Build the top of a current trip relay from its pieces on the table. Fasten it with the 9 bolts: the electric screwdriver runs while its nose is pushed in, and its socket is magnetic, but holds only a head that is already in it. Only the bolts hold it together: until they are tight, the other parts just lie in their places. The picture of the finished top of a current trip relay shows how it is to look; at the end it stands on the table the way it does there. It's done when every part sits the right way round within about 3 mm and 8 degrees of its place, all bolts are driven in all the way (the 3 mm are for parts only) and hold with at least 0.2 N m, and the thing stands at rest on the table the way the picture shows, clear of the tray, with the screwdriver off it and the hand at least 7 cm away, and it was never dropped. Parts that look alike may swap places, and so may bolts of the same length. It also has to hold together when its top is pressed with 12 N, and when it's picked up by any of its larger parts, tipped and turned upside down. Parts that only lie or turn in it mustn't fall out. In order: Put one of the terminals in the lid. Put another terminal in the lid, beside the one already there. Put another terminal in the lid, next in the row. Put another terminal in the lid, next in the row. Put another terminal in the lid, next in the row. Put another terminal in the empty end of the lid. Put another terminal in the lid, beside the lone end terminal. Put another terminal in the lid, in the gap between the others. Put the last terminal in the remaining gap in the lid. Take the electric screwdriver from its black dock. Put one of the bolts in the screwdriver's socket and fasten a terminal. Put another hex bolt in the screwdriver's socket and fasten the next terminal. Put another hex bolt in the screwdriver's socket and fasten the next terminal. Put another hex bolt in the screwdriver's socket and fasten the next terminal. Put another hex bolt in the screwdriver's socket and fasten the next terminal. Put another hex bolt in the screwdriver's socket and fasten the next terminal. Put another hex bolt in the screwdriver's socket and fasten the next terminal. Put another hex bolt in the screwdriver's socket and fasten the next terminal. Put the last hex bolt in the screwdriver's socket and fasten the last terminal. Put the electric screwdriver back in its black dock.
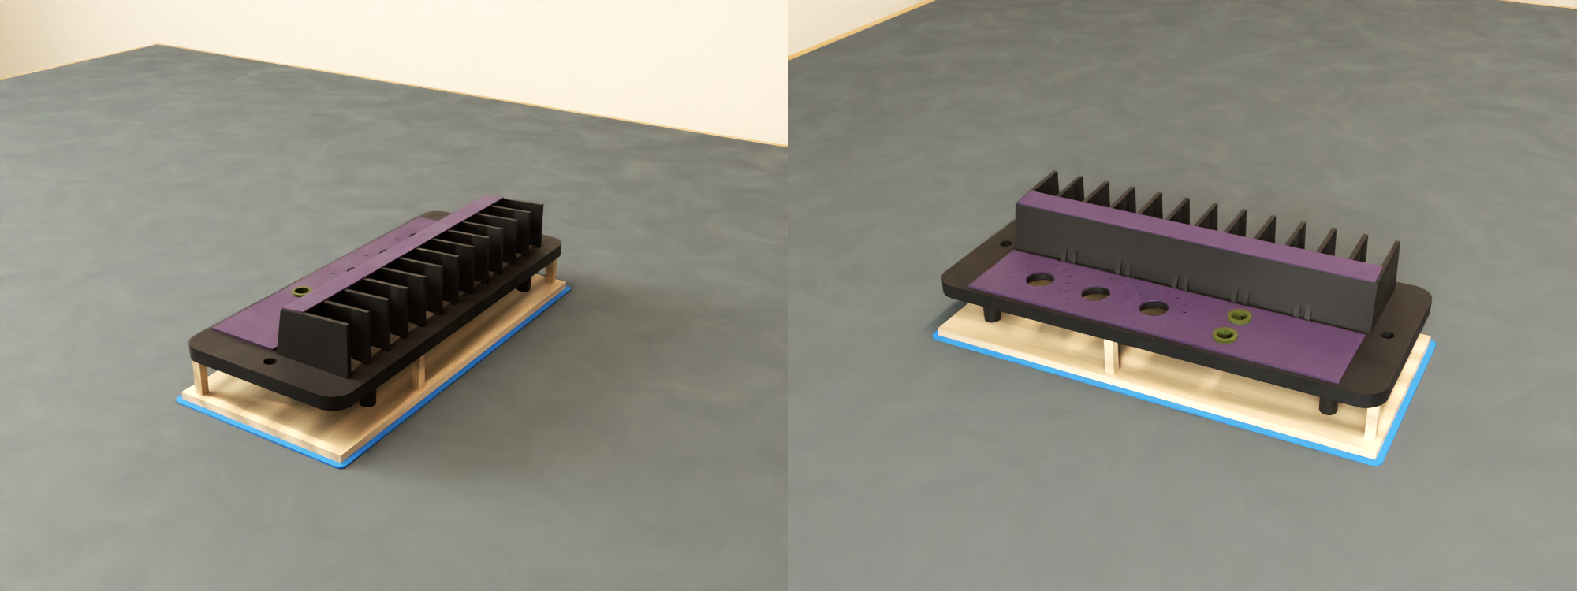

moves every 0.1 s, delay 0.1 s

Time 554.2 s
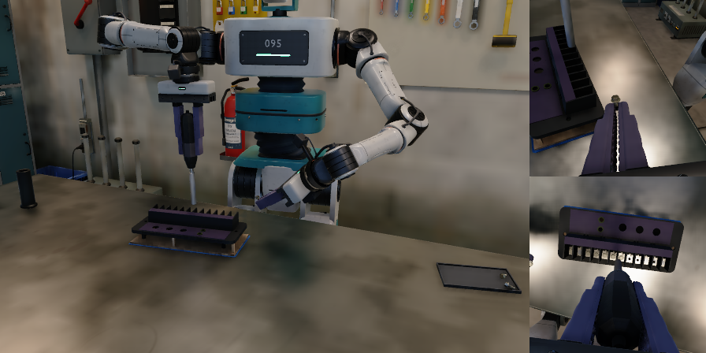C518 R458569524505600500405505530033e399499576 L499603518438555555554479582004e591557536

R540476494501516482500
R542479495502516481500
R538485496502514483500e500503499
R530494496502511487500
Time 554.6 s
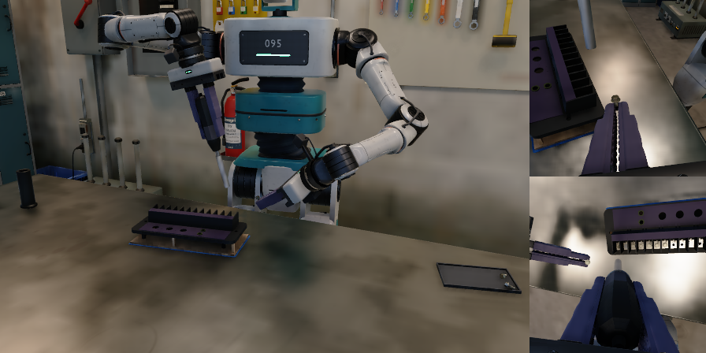C518 R475559522531595498419528551033e400501575 L499603518438555555554479582004e591556536

R520502497502506492500
R510505499
R504504500
hold
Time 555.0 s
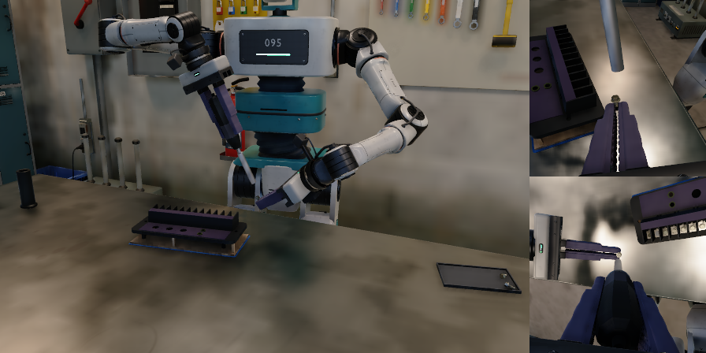C518 R483560521540592497426534558033e401503574 L499603518438555555554479582004e591556536

hold
hold
R499499500500501500500
hold
R500499500
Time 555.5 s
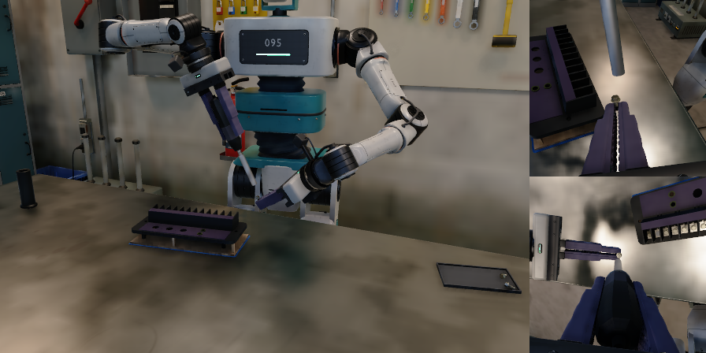C518 R483561521540592497427534559033e400503574 L499603518438555555554479582004e591556536

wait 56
R500500500
R500502500499500499500
R499506499
R498509497500500499500
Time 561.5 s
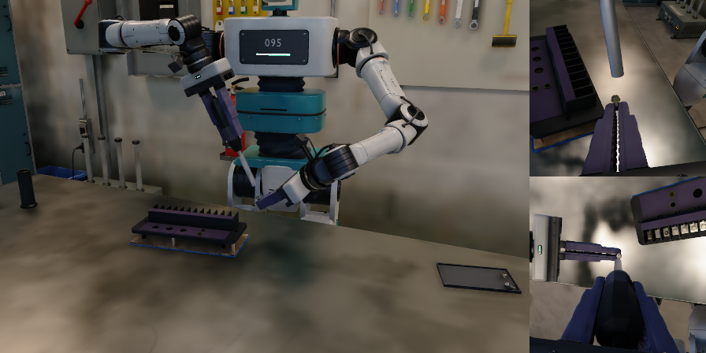C518 R483562521541591496427535559033e400504574 L499603518438555555554479582004e591556536

R499510497500500499500
R501509498499500499500
R502506499
R502503500 L500499500
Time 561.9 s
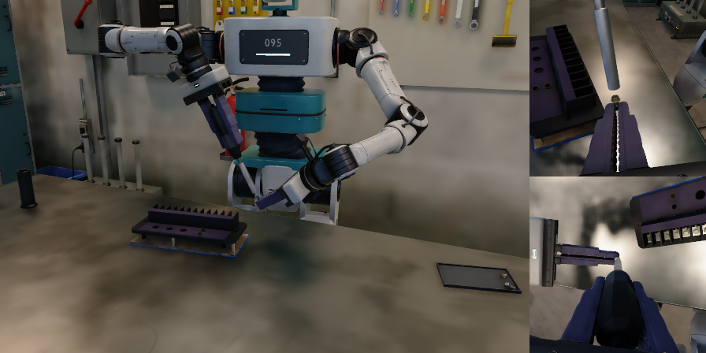C518 R483566520542591495427536558033e400506574 L499603518438555555554479582004e591556536

R501502500
R501501500
R501501500
R501500500
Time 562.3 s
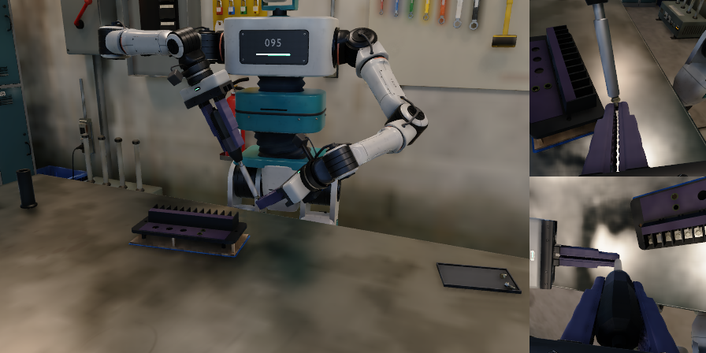C518 R484568520542591495428536558033e400507574 L499603518438555555554479582004e591556536

R501500500
R501499500
R501500501
R500500501
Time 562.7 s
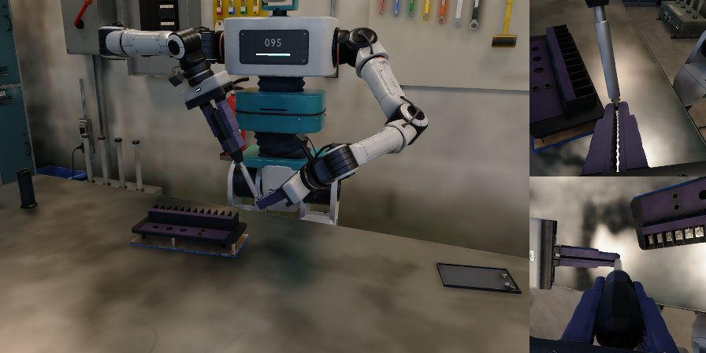C518 R484568520542591495427536558033e400507574 L499603518438555555554479582004e591556536

R499501501
hold
R499500499
R500500498
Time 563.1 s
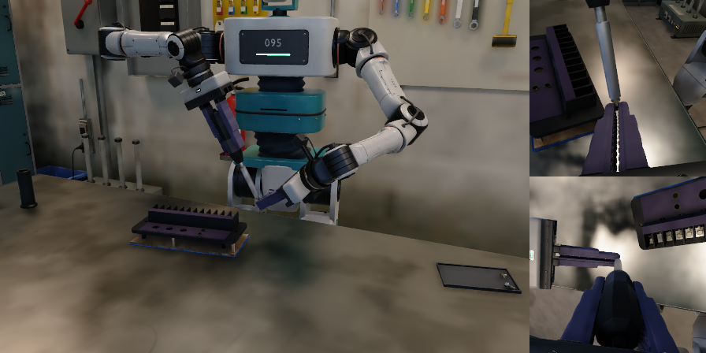C518 R484568520542590495428537558033e400507574 L499603518438555555553479582004e591556536

R501500499
R502500500
R502500501
R501501501
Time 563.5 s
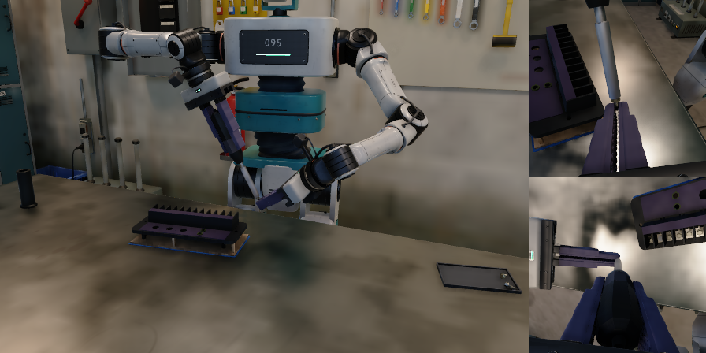C518 R484568520542591496427536559033e400507574 L499603518438556555553479582004e591556536

R500501501
R500502500
R500502500498495500500
R500501500492482501500
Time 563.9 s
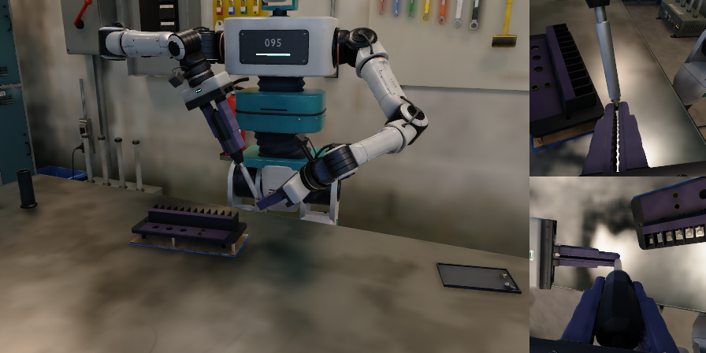C518 R484569520542591495427537557033e400508574 L499603518438556555553478582004e591556536

R500501501486471502500
R500502501485467502500
R500501500485467501500
R499500500485468501500
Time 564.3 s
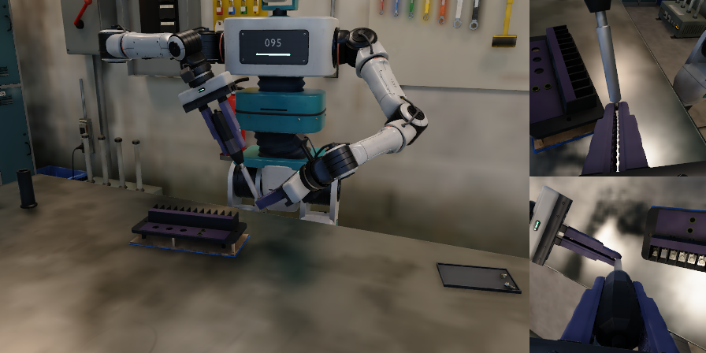C518 R484569520542591496410542513033e400510574 L499603518438555555554479582004e591556536

R500500500485468502500
R500500500485467502500
R500500499487472501500e500501500
R500500499493486500500
